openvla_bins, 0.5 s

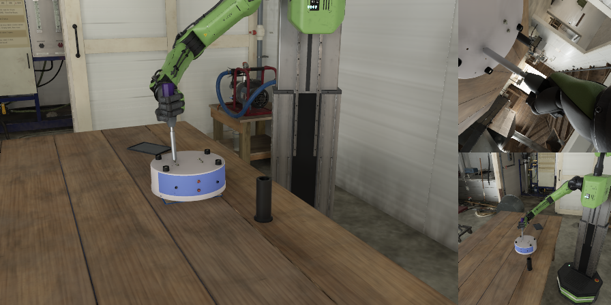R -193 -105 1192, -43 34 -84, 90 15 -41, 0, tips 34 65 102, 20 37 69, 5 37 68, -9 33 64. Base. Camera 508, -1 -95 -31

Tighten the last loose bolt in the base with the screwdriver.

125 120 145 87 105 109 0 129 126 129 128 128 128 128 128 128 128 128 128 128 128 128
